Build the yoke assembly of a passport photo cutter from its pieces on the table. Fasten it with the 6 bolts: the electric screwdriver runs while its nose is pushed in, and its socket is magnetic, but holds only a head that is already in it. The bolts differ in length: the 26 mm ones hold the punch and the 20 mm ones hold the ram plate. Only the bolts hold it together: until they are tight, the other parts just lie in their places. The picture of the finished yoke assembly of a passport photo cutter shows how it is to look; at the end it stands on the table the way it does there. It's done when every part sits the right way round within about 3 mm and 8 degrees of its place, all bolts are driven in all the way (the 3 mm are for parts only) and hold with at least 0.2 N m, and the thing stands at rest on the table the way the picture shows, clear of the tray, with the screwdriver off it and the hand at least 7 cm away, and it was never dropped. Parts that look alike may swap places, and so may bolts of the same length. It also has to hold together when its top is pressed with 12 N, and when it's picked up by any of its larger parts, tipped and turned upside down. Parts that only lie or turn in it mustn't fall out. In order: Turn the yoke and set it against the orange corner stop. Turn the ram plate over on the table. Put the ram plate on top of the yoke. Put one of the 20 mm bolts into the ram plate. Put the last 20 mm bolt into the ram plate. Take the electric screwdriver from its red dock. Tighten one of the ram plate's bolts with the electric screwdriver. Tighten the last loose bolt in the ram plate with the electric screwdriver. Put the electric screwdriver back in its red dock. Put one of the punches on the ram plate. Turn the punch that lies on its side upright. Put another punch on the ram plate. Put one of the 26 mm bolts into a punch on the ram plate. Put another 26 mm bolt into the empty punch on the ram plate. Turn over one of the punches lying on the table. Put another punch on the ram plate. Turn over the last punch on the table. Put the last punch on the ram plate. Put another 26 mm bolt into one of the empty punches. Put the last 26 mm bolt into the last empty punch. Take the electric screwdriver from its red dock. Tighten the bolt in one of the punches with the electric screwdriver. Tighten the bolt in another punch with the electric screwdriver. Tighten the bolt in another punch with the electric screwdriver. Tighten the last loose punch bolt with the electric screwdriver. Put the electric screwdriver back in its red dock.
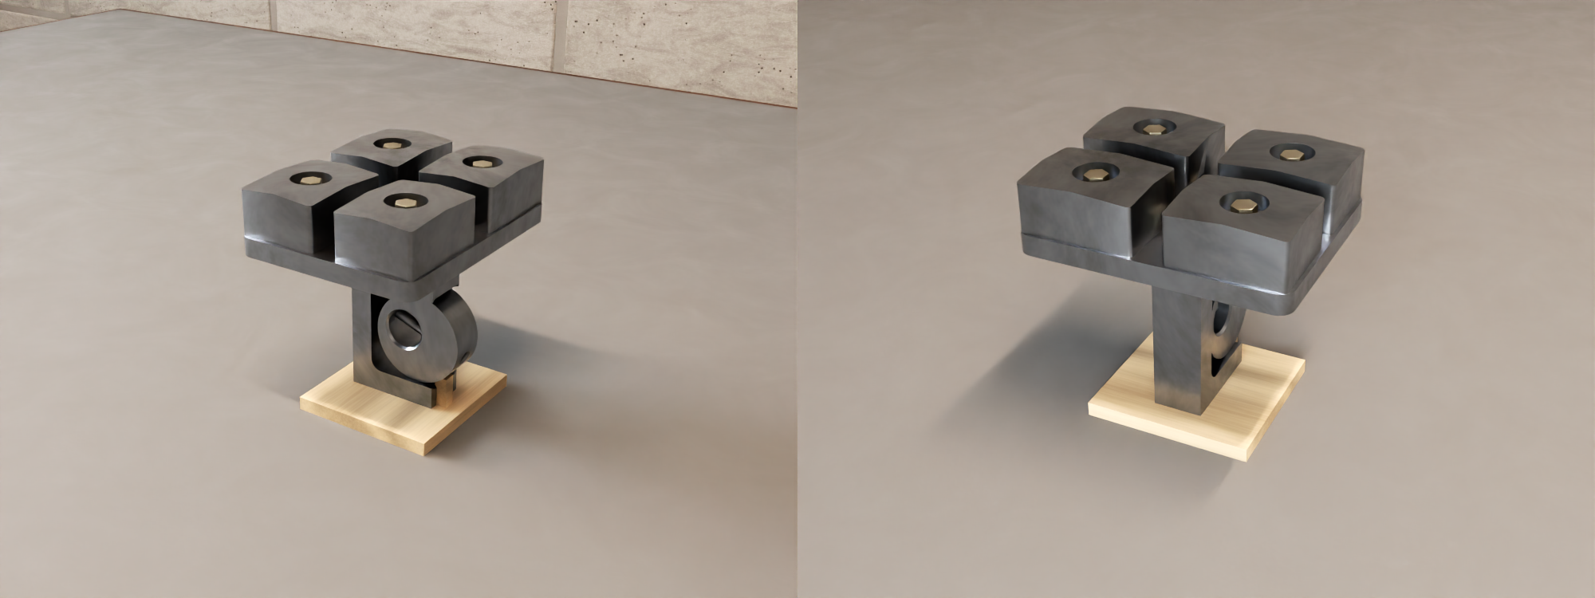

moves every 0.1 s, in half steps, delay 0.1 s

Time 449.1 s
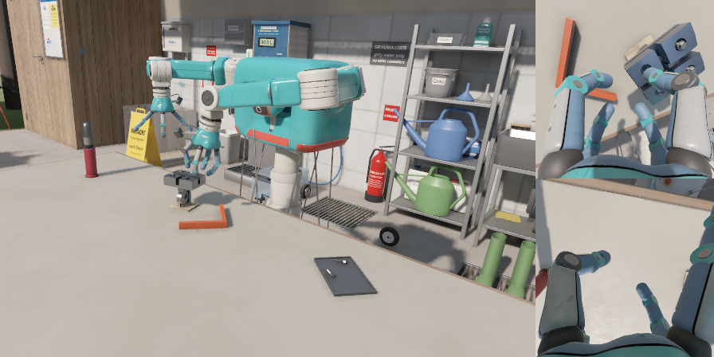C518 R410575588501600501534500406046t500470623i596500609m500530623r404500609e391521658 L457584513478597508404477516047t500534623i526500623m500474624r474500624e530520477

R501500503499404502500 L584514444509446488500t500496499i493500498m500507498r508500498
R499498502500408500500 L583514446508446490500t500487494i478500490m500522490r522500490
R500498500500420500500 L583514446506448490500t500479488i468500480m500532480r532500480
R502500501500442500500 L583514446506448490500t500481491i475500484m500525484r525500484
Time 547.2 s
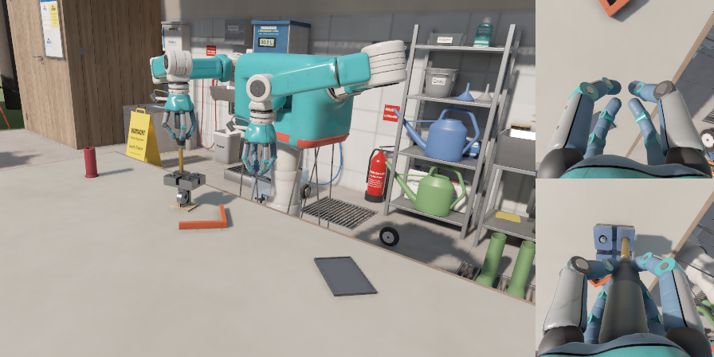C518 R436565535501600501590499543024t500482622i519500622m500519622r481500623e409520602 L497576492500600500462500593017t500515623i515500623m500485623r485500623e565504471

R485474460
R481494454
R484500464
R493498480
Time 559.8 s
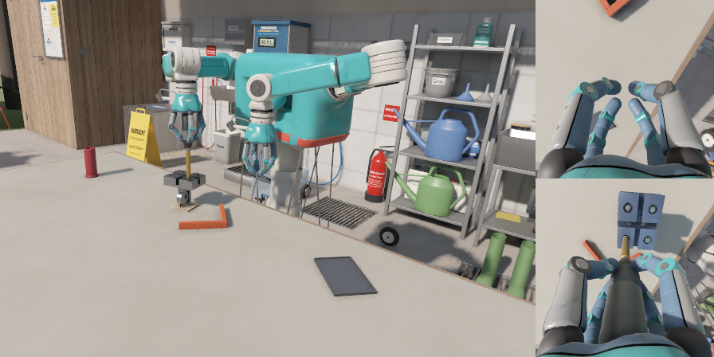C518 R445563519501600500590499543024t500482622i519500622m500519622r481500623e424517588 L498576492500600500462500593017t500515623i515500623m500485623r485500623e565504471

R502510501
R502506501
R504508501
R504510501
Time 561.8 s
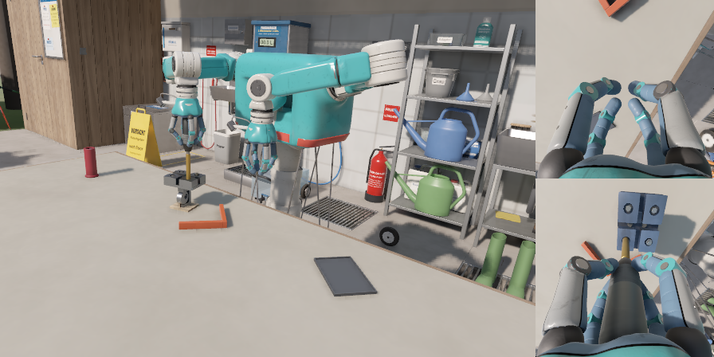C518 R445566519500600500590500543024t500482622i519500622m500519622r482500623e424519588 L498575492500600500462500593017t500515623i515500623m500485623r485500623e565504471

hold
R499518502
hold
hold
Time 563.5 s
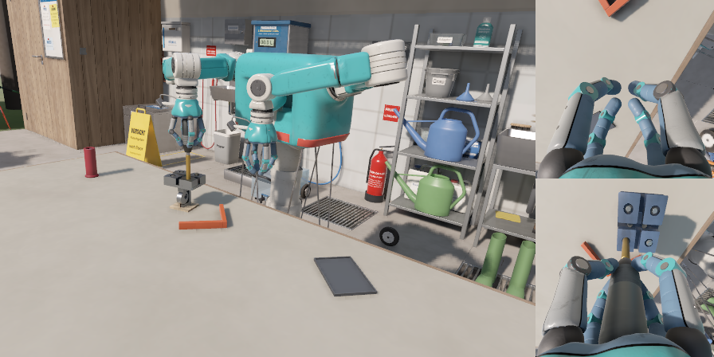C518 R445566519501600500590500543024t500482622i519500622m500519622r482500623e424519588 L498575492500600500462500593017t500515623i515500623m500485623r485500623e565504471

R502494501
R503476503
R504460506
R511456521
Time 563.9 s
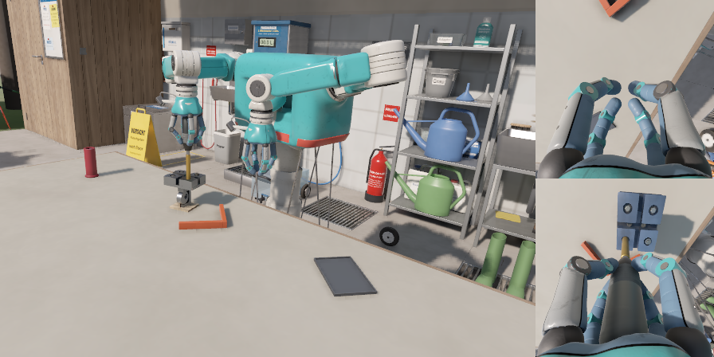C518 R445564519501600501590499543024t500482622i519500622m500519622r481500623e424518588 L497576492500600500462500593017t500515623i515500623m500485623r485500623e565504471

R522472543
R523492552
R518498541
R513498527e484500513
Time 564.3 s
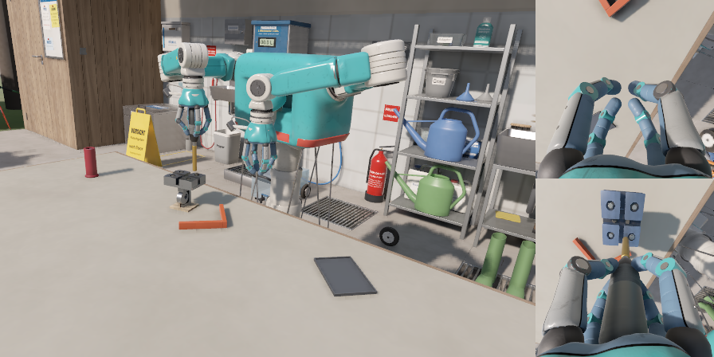C518 R448560528501600500590499543024t500482622i519500622m500519622r481500623e419517592 L497575492500600500462500593017t500515623i515500623m500485623r485500623e565503471

hold
R503496503
hold
hold
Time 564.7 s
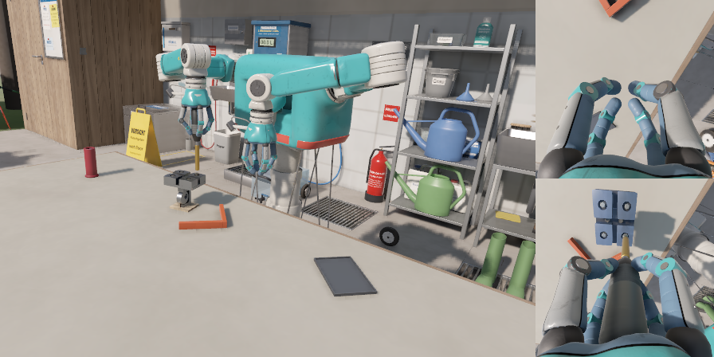C518 R449560530501600500590499543024t500482622i519500622m500519622r481500623e417517593 L497575492500600500462500593017t500515623i515500623m500485623r485500623e565504472

hold
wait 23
R502500501
R502504501
R501504503
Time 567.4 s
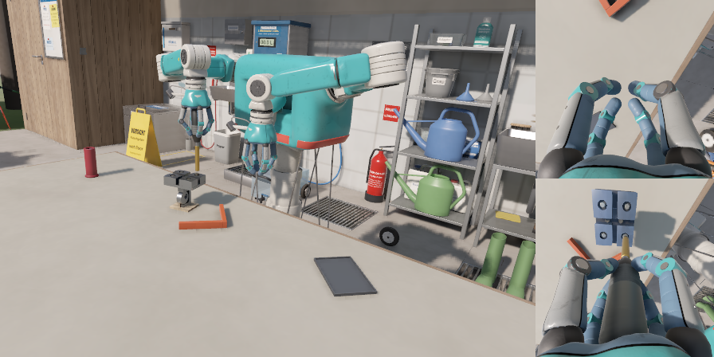C518 R449561530501600500590499543024t500482622i519500622m500519622r481500623e417517593 L498576492500600500462500593017t500515623i515500623m500485623r485500623e565504472

R499504502
R499504502
R501502503
R502504501
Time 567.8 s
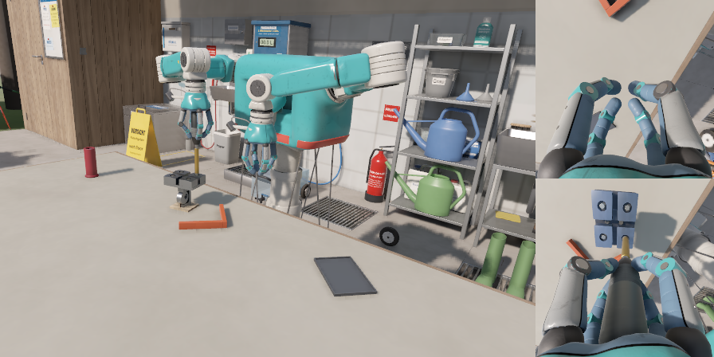C518 R449563530501600500590499543024t500482622i519500622m500519622r481500623e417519594 L498576492500600500462500593017t500515623i515500623m500485623r485500623e565504472

R502506501
R502508501
R501510503
R501510503
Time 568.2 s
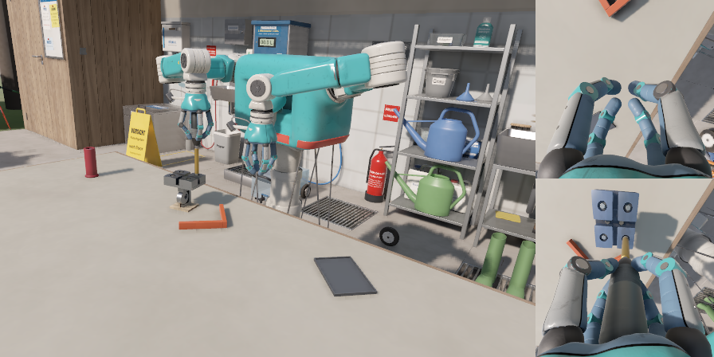C518 R449564530501600500590499543024t500482622i519500622m500519622r481500623e417519594 L498576492500600500462500593017t500515623i515500623m500485623r485500623e565504472

R501506503
R503508503
R501510503
R501512503
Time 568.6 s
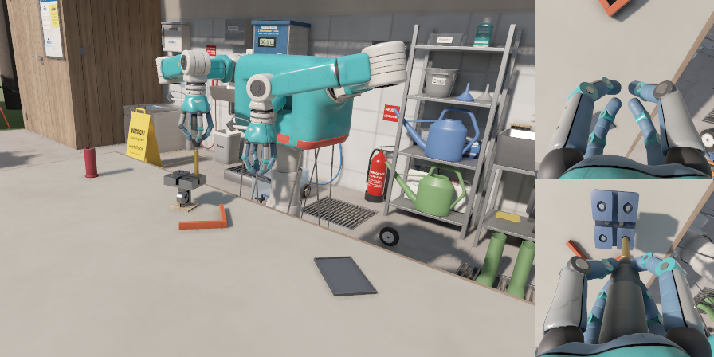C518 R449565530500600500590500543024t500482622i519500622m500519622r481500623e417520594 L498576492500600500462500593017t500515623i515500623m500485623r485500623e565504472

R501512503
R502514501
R500516500
R499516502
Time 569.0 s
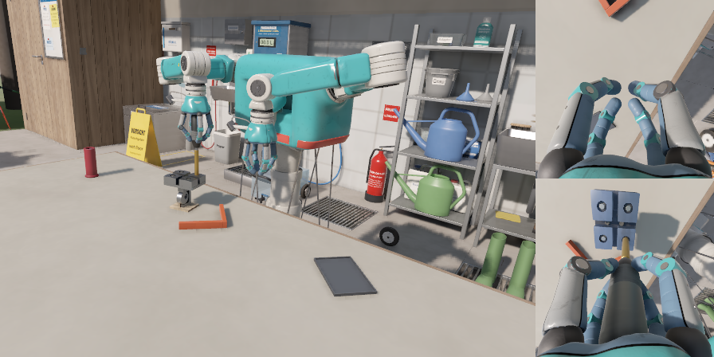C518 R449565530500600500590500543024t500482622i519500622m500519622r482500623e417520594 L498575492500600500462500593017t500515623i515500623m500485623r485500623e565504472

R501518503
hold
hold
R501518503
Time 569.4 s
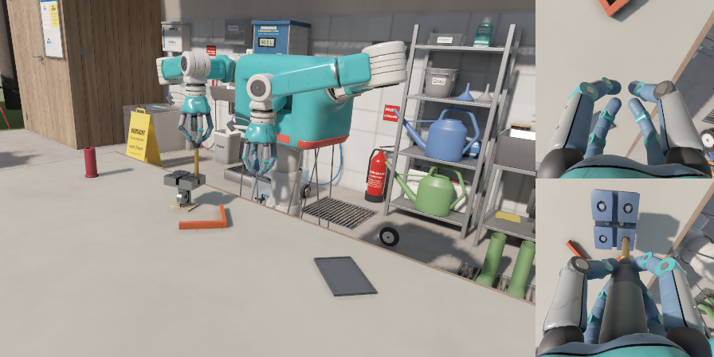C518 R449565530500600500590500543024t500482622i519500622m500519622r482500623e417520594 L498575492500600500462500593017t500515623i515500623m500485623r485500623e565504472

hold
hold
R502518501
hold
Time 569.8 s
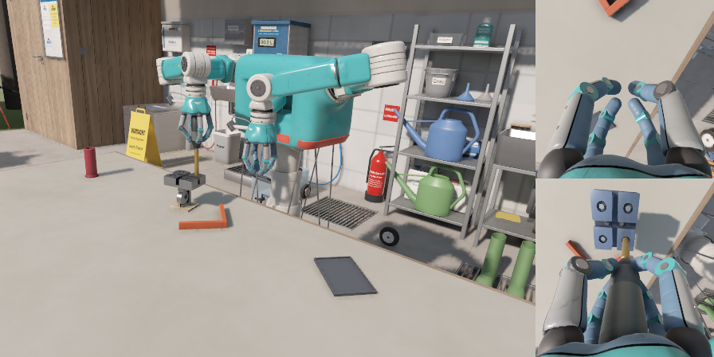C518 R449566530500600500590500543024t500482622i519500622m500519622r482500623e417520594 L498575492500600500462500593017t500515623i515500623m500485623r485500623e565504472

hold
R501518503
hold
R499518502
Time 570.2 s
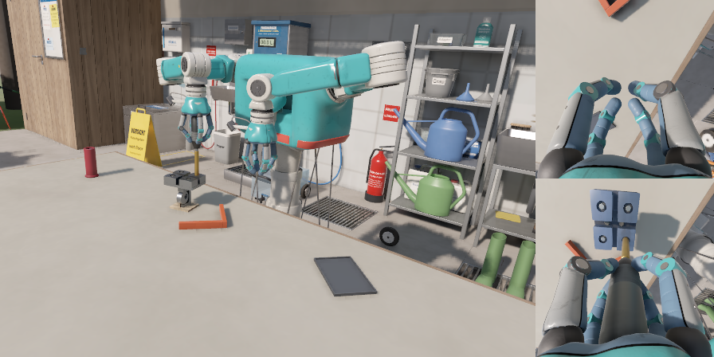C518 R449566530500600500590500543024t500482622i519500622m500519622r482500623e417521594 L498575492500600500462500593017t500515623i515500623m500485623r485500623e565504472

hold
hold
R502518501
hold
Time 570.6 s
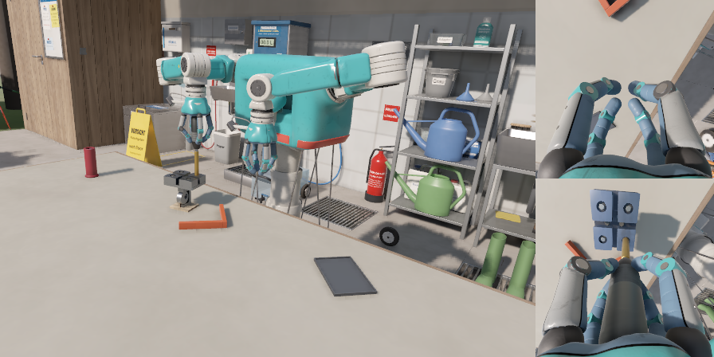C518 R449566530500600500590500543024t500482622i519500622m500519622r482500623e417521594 L498575492500600500462500593017t500515623i515500623m500485623r485500623e565504472

R501518503
hold
R499518502
R501520503
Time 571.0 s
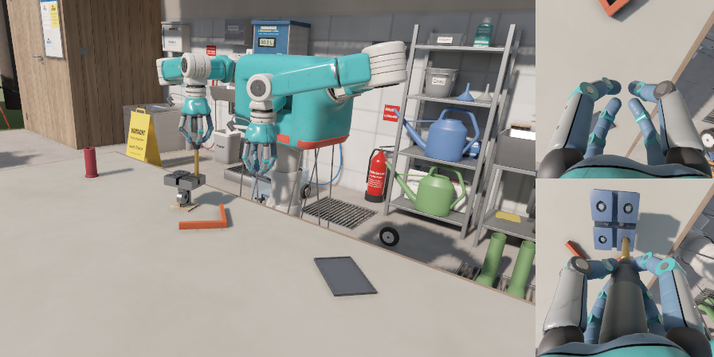C518 R449566530500600500590500543024t500482622i519500622m500519622r482500623e417521594 L498575492500600500462500593017t500515623i515500623m500485623r485500623e565504472

hold
hold
hold
hold
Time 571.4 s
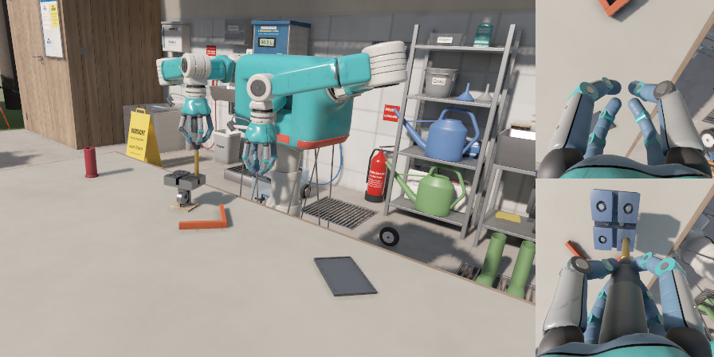C518 R449566530500600499590500543024t500482622i519500622m500519622r482500623e417521594 L498575492500600500462500593017t500515623i515500623m500485623r485500623e565504472

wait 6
R502510501
R502496501
R502478501
R501460503
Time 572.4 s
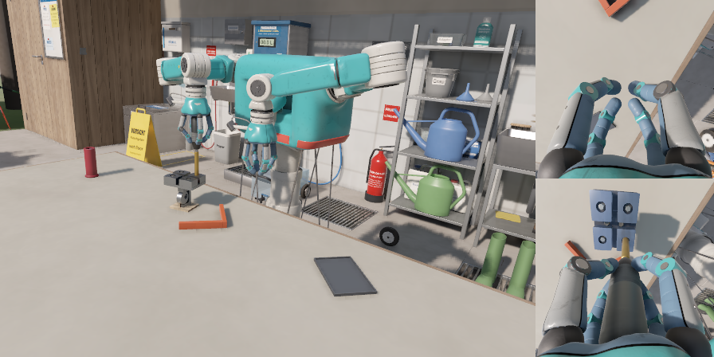C518 R449566530500600500590500543024t500482622i519500622m500519622r481500623e417521594 L498576492500600500462500593017t500515623i515500623m500485623r485500623e565504472

R493452508
R475456516
R451472526
R430488542
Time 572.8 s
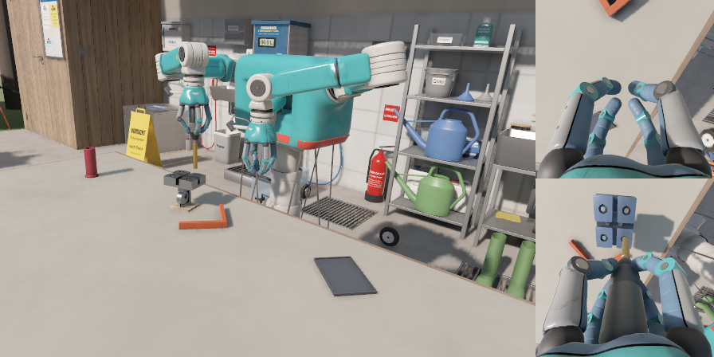C518 R447558531501600500590499543024t500482622i519500622m500519622r481500623e415517595 L498575492500600500462500593017t500515623i515500623m500485623r485500623e565504472

R416496551
R413496554
R413494552
R415498553e461498568
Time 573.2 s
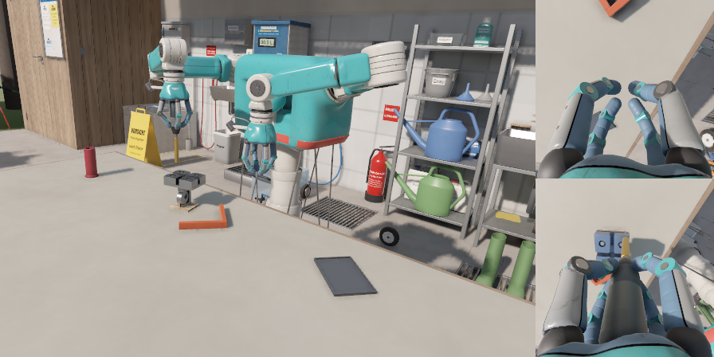C518 R429557541501600500590499543024t500482622i519500622m500519622r481500623e405517607 L497575492500600500462500593017t500515623i515500623m500485623r485500623e565504472

R415498553498500499500
R416496551
R417494549499500502500
R414496550
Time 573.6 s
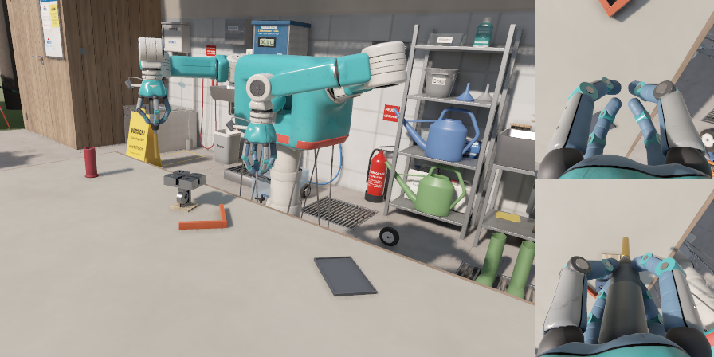C518 R410557551502600499590499543024t500482622i519500622m500519622r481500623e397518622 L497575492500600500462500593017t500515623i515500623m500485623r485500623e565504472

R412494550
R413492552
R413490552
R413492552
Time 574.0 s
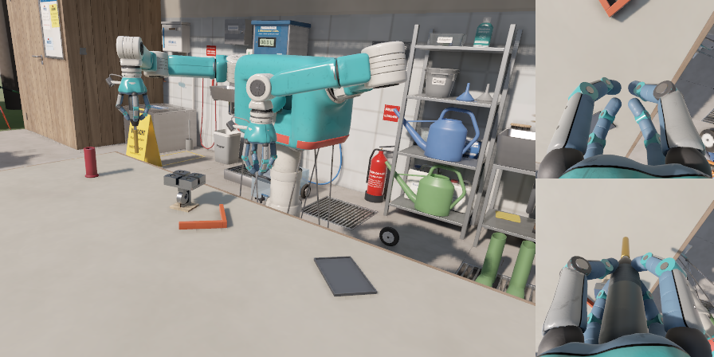C518 R391557562501600499590500543024t500482622i519500622m500519622r481500623e394517633 L497575492500600500462500593017t500515623i515500623m500485623r485500623e565504472

R413494552e493490540
R413496552 Le498500499
R413494552
R416490551497500501500
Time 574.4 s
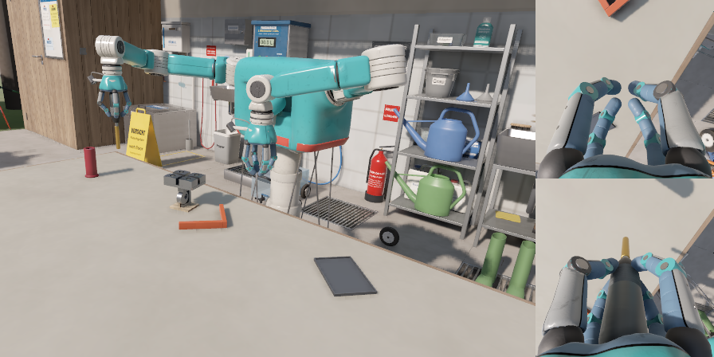C518 R372557573501600499590499543024t500482622i519500622m500519622r481500623e392515642 L498576492500600500462500593017t500515623i515500623m500485623r485500623e565505472

R417500554
R415494553
R419494550
R425496544
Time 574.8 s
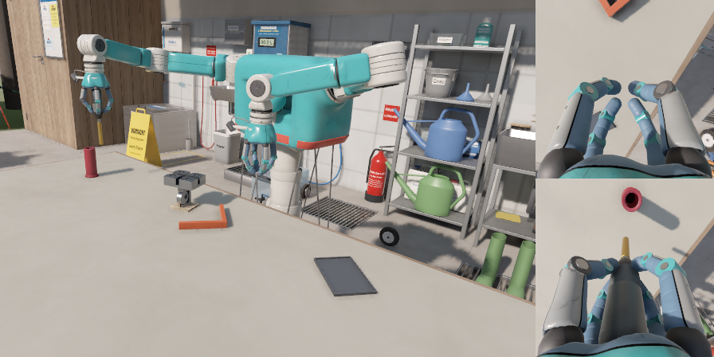C518 R352557583501600498590500543024t500482622i519500622m500519622r481500623e392514644 L497576492500600500462500593017t500515623i515500623m500485623r485500623e565504472

R445512530
R475536514
R496558505
R502570501
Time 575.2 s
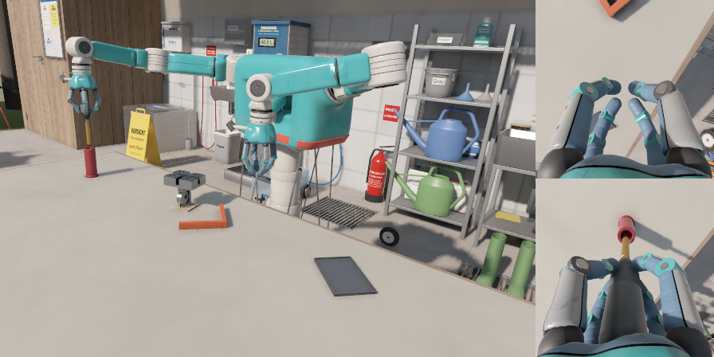C518 R340561590501600498590500543024t500482622i519500622m500519622r482500623e392515641 L497576492500600500462500593017t500515623i515500623m500485623r485500623e565504472

R502576501
R500576500
R499566502
R501550503
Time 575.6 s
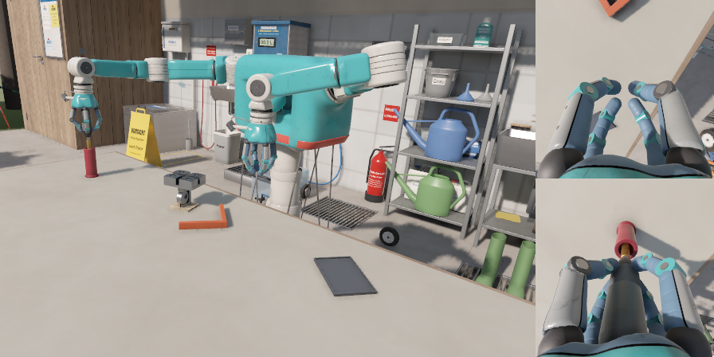C518 R340578590501600498590500543024t500482622i519500622m500519622r482500623e392524642 L497575492500600500462500593017t500515623i515500623m500485623r485500623e565504472

R503534503
R504524501
R504514501
hold
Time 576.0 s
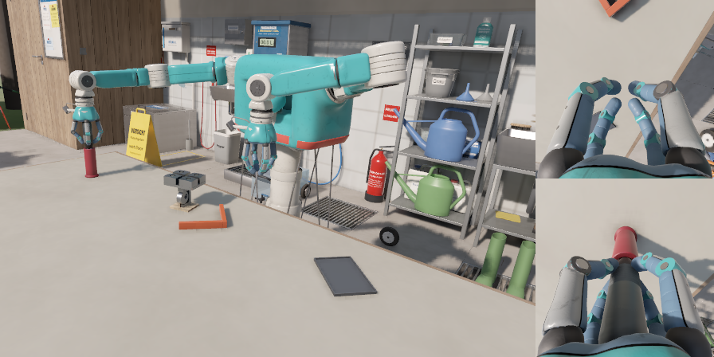C518 R340587590501600498590500543024t500482622i519500622m500519622r482500623e393529641 L497575492500600500462500593017t500515623i515500623m500485623r485500623e565504472

hold
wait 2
R499496502t500524485i464500474m500466476r536500473
Rt500509496i486500494m500487494r515500494
Rt500499500i501500500m500501500r499500500
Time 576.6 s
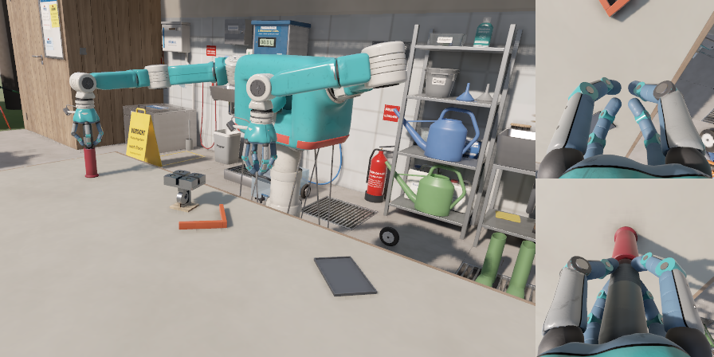C518 R340588590501600498590500543024t500482622i519500623m500519622r481500623e393529641 L498575492500600500462500593017t500515623i515500623m500485623r485500623e565504472

Rt500498500i502500500m500502500r498500500
Rt500497500i503500500m500502500r498500500
Rt500497499i503500499m500503499r497500499
Rt500487501i513500500m500512500r486500499
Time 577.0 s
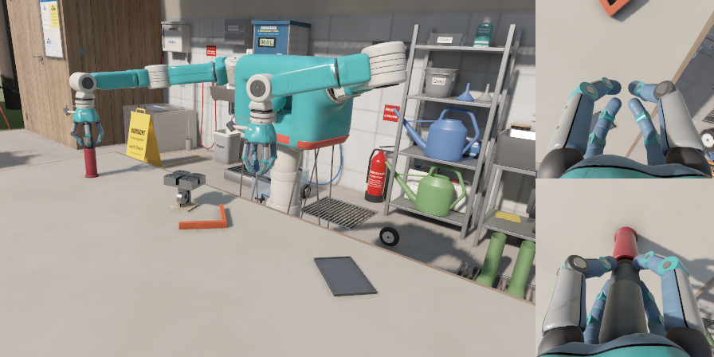C518 R340588590501600498590500543031t500478622i522500623m500523623r478500624e393529641 L498576492500600500462500593017t500515623i515500623m500485623r485500623e565504472

Rt500487501i513500500m500515500r484500499
Rm500511501r488500500
Rt500495500i506500500r495500500
hold
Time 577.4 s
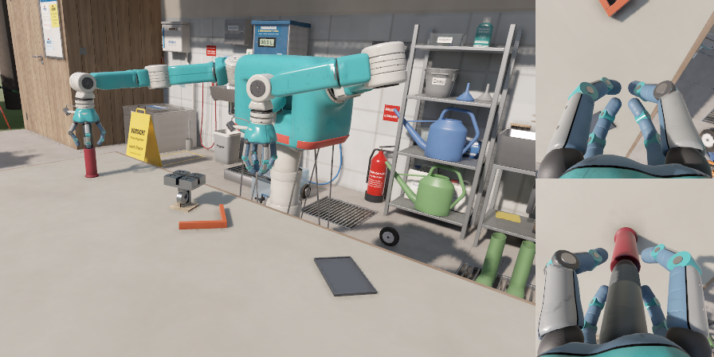C518 R340588590501600498590500543056t500466623i534500623m500535623r464500623e393529641 L498576492500600500462500593017t500515623i515500623m500485623r485500623e565504472

Rt500499500
R502496501
R504484501
R504466501
R503448499498500499500
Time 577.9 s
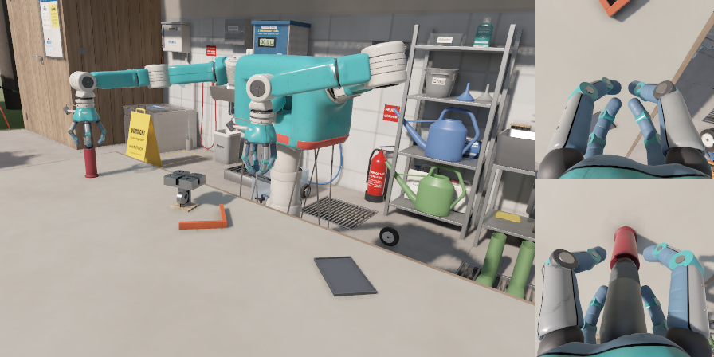C518 R340587590501600498590500543058t500464623i536500623m500536623r464500623e393529641 L497576492500600500462500593017t500515623i515500623m500485623r485500623e565504472

R503436499
R502432501
R502430501
R502430501e498462499
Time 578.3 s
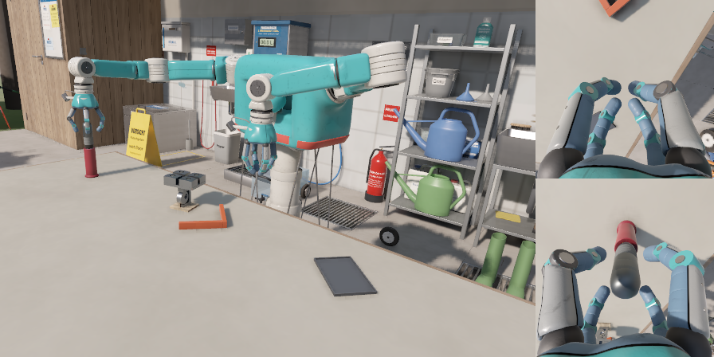C518 R341574590501600497590500543058t500464623i536500623m500536623r464500623e392523642 L498576492500600500462500593017t500515623i515500623m500485623r485500623e565504472

R502432501 Le498500499
R503444503e501472498
R501458503
R500486504
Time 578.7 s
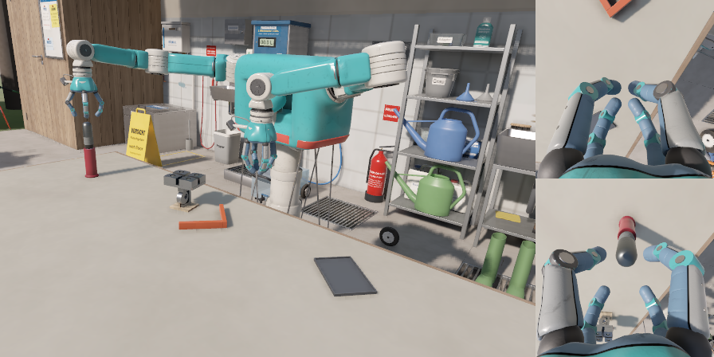C518 R341561590501600497590500543058t500464623i536500623m500536623r464500623e392515642 L498575492499600500462500593017t500515623i515500623m500485623r485500623e565504472

R500490500
hold
hold
hold
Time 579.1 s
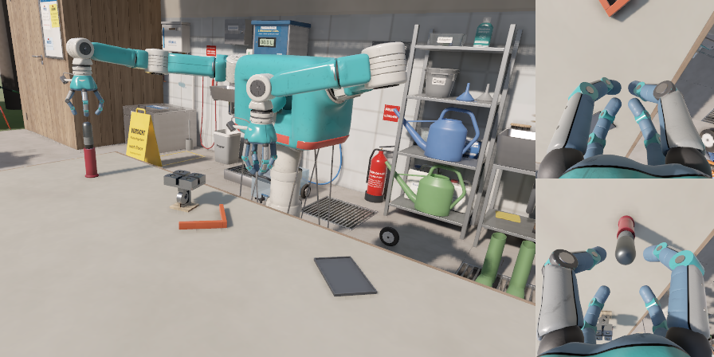C518 R341560590501600497590500543058t500464623i536500623m500536623r464500623e392515642 L498575492500600500462500593017t500515623i515500623m500485623r485500623e565505472

hold
hold
hold
hold
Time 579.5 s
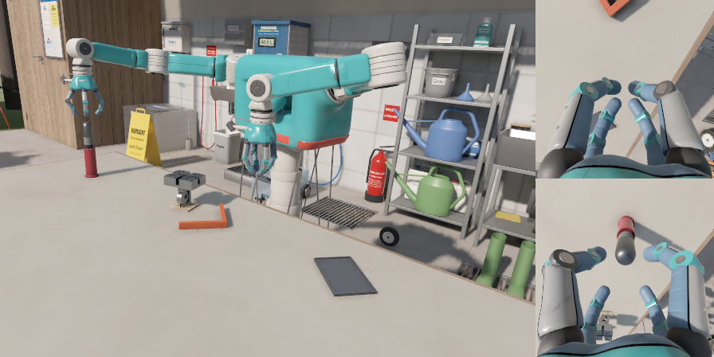C518 R341560590501600497590500543058t500464623i536500623m500536623r464500623e392515642 L498576492500600500462500593017t500515623i515500623m500485623r485500623e565505472

hold
hold
hold
hold
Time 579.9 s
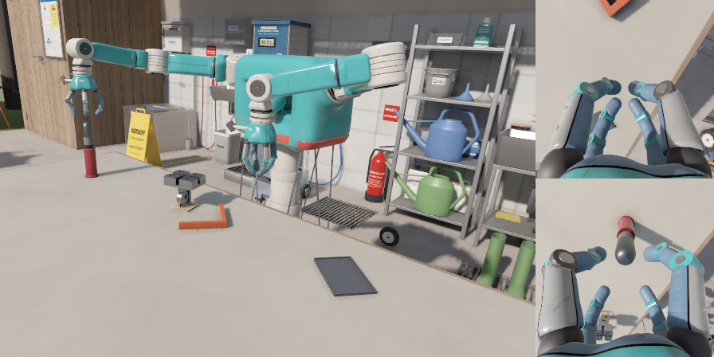C518 R341560590501600497590500543058t500464623i536500623m500536623r464500623e392515642 L498576492500600500462500593017t500515623i515500623m500485623r485500623e565505472

done
